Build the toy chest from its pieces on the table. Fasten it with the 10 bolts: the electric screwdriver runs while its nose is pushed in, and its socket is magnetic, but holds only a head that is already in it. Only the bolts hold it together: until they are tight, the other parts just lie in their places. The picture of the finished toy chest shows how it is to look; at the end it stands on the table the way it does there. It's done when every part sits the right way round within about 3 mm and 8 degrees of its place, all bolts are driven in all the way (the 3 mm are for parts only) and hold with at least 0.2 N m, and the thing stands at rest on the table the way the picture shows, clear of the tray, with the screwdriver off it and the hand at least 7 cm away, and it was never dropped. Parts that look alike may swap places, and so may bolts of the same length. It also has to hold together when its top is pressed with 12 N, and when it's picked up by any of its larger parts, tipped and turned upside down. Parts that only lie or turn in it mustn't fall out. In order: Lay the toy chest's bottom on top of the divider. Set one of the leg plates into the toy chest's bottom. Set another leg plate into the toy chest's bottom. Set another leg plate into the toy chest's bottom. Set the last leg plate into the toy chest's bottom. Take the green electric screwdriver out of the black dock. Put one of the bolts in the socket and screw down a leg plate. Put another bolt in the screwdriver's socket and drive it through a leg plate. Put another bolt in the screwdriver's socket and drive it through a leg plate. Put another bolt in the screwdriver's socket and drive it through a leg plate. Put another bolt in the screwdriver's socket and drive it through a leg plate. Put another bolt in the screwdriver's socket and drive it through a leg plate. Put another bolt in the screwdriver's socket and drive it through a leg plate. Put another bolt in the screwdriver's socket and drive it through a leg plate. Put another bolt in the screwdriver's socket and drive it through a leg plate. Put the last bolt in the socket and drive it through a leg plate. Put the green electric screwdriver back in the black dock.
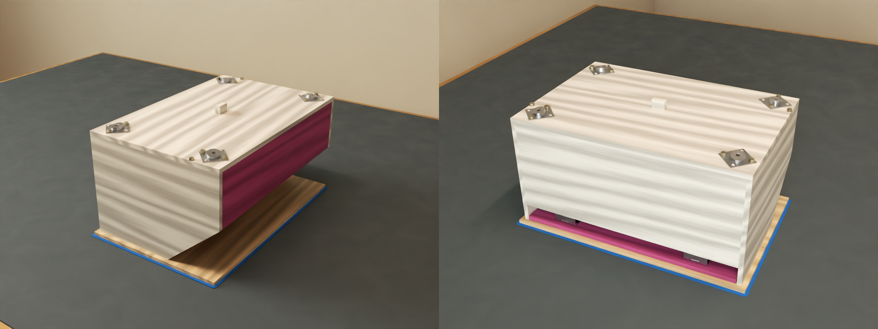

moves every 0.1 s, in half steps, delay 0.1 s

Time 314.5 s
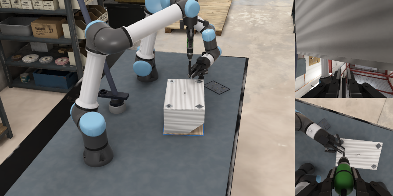C532 R548688678500600500498500400035 L550737681440511421579500439013

R500490500 L510500511499500494500
R500484500 L517502523499504483500
R500480500 L525504535496506469500
R500480500 L533506542494510454500
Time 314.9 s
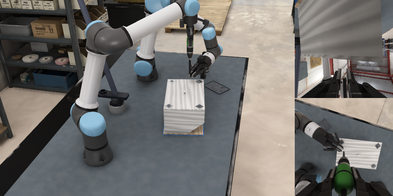C532 R548685678500600500498500400035 L554738685440517422577488437013

R500480500 L538508549494516439500
R496484502500502500500 L542514553494522430500
R490494507500508500500 L542518553493526428500
R479504516499516498500 L542522551495530427503
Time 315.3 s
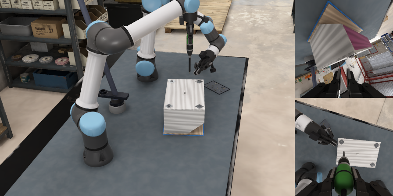C532 R547683679500600500495500400035 L562740696443541429553453430013

R467512524499526498500 L538526549496534429500
R455518532500538500500 L537530547497538431500
R445526539501548502500 L538534544500544434496
R443530540500552500500 L538534544501548436500
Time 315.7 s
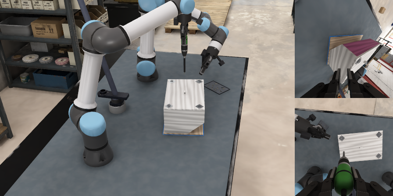C532 R538687685500600500469500405035 L571747707452566442502435424011

R450532534500548500500 L537534547503550439500
R462530527500538500500 L535536548506552442500
R474526519500528500500 L536540545509556443500
R481516511502516499500 L535542541510560447500
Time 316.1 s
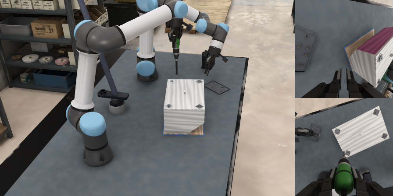C532 R529694692500600499442500418035 L579755717465585461448448433012

R491510504502508499500 L534542539513562452500
R496504502 L532544540516564457500
L532548540519566460500
L529550539521562464503
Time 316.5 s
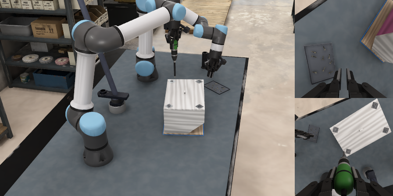C532 R528696692501600500439500421035 L586764726481597483410476464012

L525552535519556469500
L522550527516546477494
L516546519513530485500
L510538513508518490500
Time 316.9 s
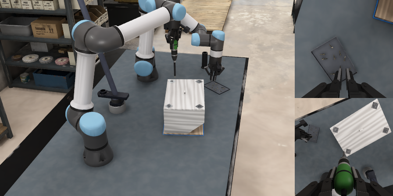C532 R528696692501600500439500421035 L591774732494600498400494494009

L505526506
L501516502
hold
hold
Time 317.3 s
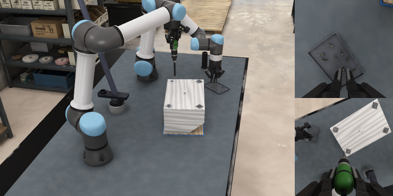C532 R528696692501600500439500421035 L592778733496600500400496498009

hold
hold
hold
hold
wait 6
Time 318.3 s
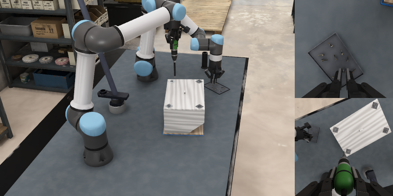C532 R528696692501600500439500421035 L592778733496600500400496498009

hold
hold
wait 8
R500502500
R500504500
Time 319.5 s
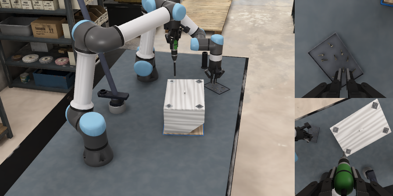C532 R528696692501600500439500421035 L592778733496600500400496498009

R500506500
R498506501
R497508499
R497506499
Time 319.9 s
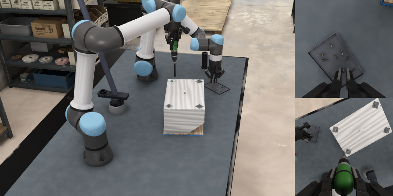C532 R528698692501600500439500421035 L592778733496600500400496498009

R500506500
R503504501
R503504501
R500496500
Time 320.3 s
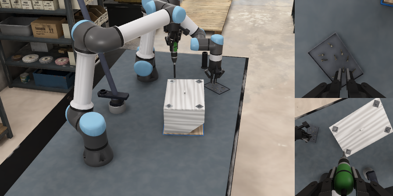C532 R528699692500600500439500421035 L592778733496600500400496498009

hold
hold
hold
hold
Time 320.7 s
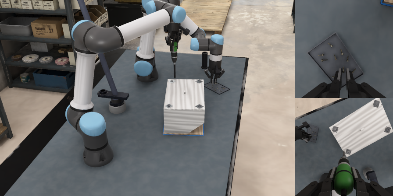C532 R528699692501600500439500421035 L592778733496600500400496498009

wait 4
R500500500
R498500501
R498500501
R500500500
R502502499
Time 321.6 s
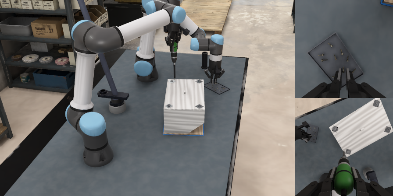C532 R528699692501600500439500421035 L592778733496600500400496498009

R503502501
hold
R500500500500500500500
R499500498
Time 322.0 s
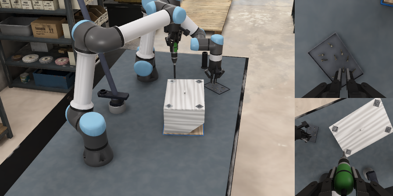C532 R528700692500600500439500421035 L592778733496600500400496498009

R498500496
R499500498
R500502500
R501502502
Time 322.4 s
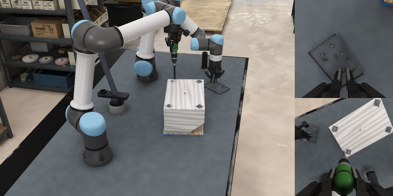C532 R528700692501600500439501421035 L592778733496600500400496498009

R499500503
hold
R500500500
hold
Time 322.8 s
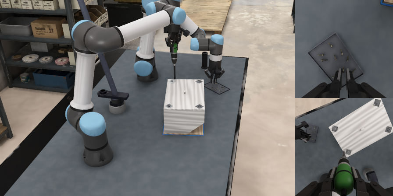C532 R528701692501600500439500421035 L592778733496600500400496498009

R500502500
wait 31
R500504500
R500508500
R500508500
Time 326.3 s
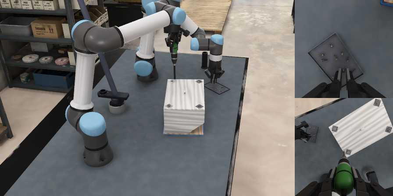C532 R528701692501600500439500421035 L592778733496600500400496498009

R500508500
hold
R500508500
hold
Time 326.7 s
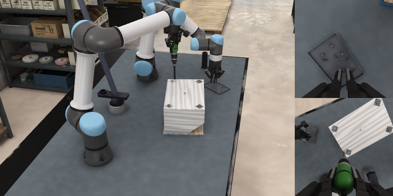C532 R528702692501600500439500421035 L592778733496600500400496498009

hold
hold
hold
hold
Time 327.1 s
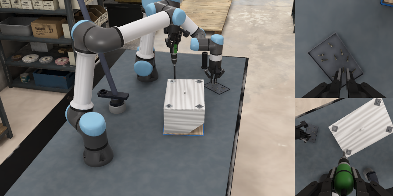C532 R528702692501600500439500421035 L592778733496600500400496498009

hold
R500508500
L500502500
R500508500 L502506499
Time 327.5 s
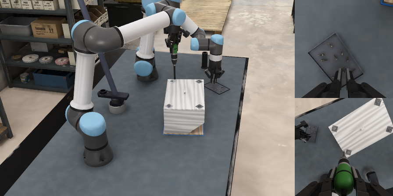C532 R528702692501600500439500421035 L592778733496600500400496498009

L502512499
R500510500 L501518497
L498520496500502500500
L498516496
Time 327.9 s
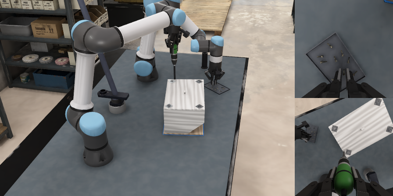C532 R528702692501600500439500421035 L592782732496600500400496498009

L499510498
L500508500
hold
hold
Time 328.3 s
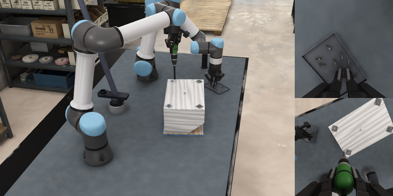C532 R528702692501600500439500421035 L592784732496600500400496499009

R500508500 L500500500500500500503
L500500500500500500503
R500510500 L500500500500500500497
hold
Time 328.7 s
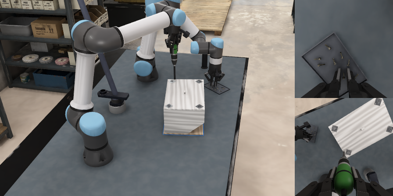C532 R528702692501600500439500421035 L592784732496600500400496499006

hold
L500502500
hold
L498502501
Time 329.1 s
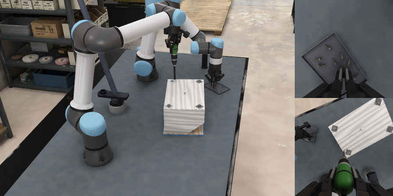C532 R528703692501600500439500421035 L592784732496600500400496499005

L501502502
L501504502
L500502500
R500508500
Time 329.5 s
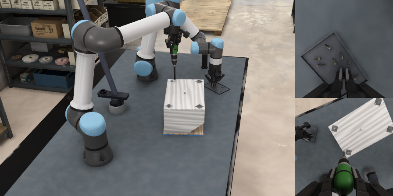C532 R528703692501600500439500421035 L592784732496600500400496499005

R500510500
hold
hold
hold
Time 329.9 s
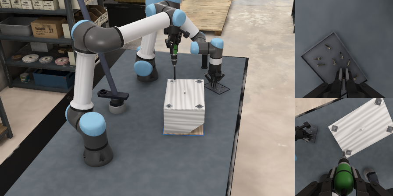C532 R528703692501600500439500421035 L592784732496600500400496499005

L500502500500500500495
hold
R500510500
hold
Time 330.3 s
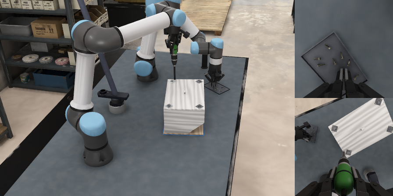C532 R528703692501600500439500421035 L592784732496600500400496499002

hold
hold
hold
hold
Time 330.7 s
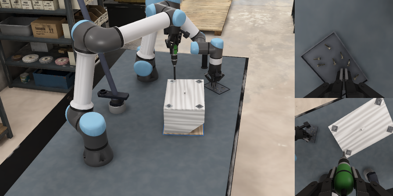C532 R528703692501600500439500420035 L592784732496600500400496499002

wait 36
L500500500
R500506500 L499492498498496501500
R500500500 L498482496497490503500
R500492500 L495468494493480508500
R500488500 L490458489489470514500
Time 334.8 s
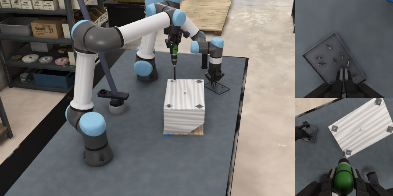C532 R528702692501600500439500421035 L592782732495600498400495493002

R500484500 L487448482485458520500
R500476500 L483442477482446528500
R504476498500496500500 L478444473480438533500
R508478494500492500500 L474448468482438537500
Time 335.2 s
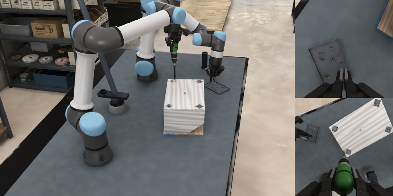C532 R528699692500600500440500420035 L588770727483597483410477462002

R517470485500482500500 L472450464484438543500
R524460476500472500500 L472452463488442545500
R537456465500458500500 L470456463490444549500
R547456458498450501500 L469458462491446553500
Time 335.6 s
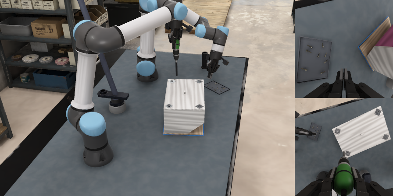C532 R532692688501600500454501411035 L582760720467587462446450432002

R551462454498448501500 L467462458493448556500
R548470456500454500500 L467464458496450557500
R541480461500464500500 L465464459497452561500
R533490471498476501500 L467462458498458563500
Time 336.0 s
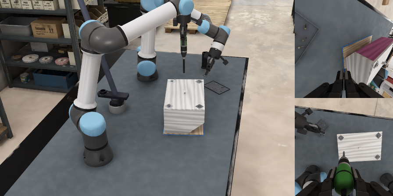C532 R542685679500600500489500401035 L575752711454569444499437423002

R522496481499486498500 L466462456502462565500
R511500490500494500500 L466462454503464567500
R505498496 L464468455503468569500
L464472455504472571500
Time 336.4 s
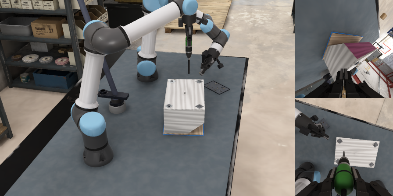C532 R547684675500600500498500400035 L567744701445546431548450428002

R500498500 L463472453505478568500
L462474451506482565500
L461480450504486556500
L462486451502490543500
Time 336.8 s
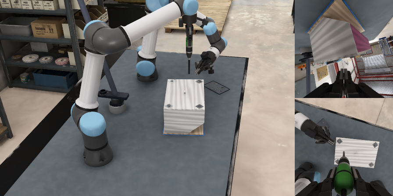C532 R547684675500600500498500400035 L559738691440522423576485436002

L464490455502494528500
L470494463500498515500
L479498474
L489500485
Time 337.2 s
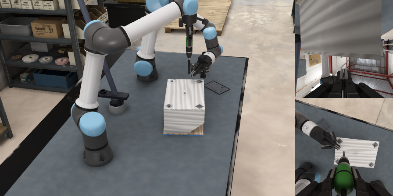C532 R547684675500600500498500400035 L551736682439511421579500439002

L495500494
hold
hold
hold
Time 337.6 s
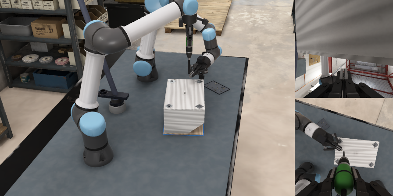C532 R547684675500600500498500400035 L550736681439511421579500439002

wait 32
R503500505
R508500512
R509502515
R509504515
R505504511
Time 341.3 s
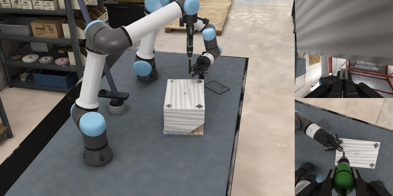C532 R548685678500600500498500400035 L550736681439511421579500439002

R502502504
hold
hold
R500498500
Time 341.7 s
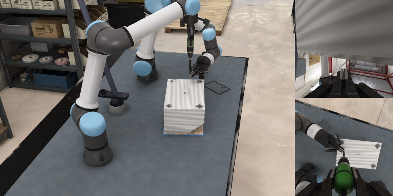C532 R549686678500600500498500400035 L550736681439511421579500439002

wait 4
R500502500
R500504500500502500500
R500504500500514500500
R501504502500530500500
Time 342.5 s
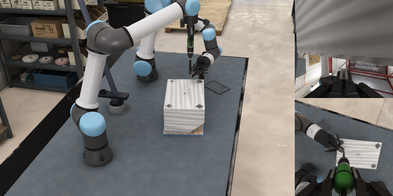C532 R549686678500600500493500400035 L550736681439512421579499439002

R501502502500538500500
R500502500500538500500
R500500500500538500500
R499500498500538500500
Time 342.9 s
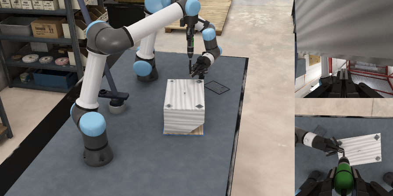C532 R549686679500600500465500406035 L550736681439512421579500439001

R500502500499540498500
R500500500500540500500
R502500499500538500500
R502502499500538500500
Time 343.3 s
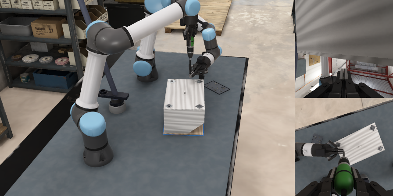C532 R549686678500600500440500420035 L550736681439512421579500439001

R500500500499538498500
R501500502499538498500
R500500500500538500500
R500502500500538500500
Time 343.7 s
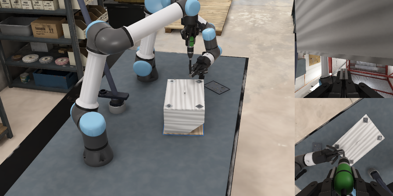C532 R549687679500600500419500441035 L551736681439511421579500439001

R498500501500538500500
R500500500500538500500
R499500498500538500500
R499498498500536500500
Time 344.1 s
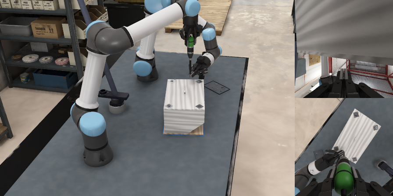C532 R549687678500600500406500467035 L550736681439511421579500439002

R500500500500516500500
R500502500498494501500
R500502500500494500500
R500502500500504500500
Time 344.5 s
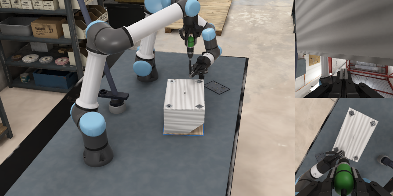C532 R549687678500600500404500471035 L550736681439512421579499439002

hold
R500500500500496500500
hold
hold
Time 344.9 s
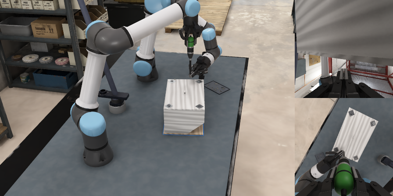C532 R549687678500600500404500471035 L550736681440512421579500439002

hold
hold
hold
L500498500499500503500
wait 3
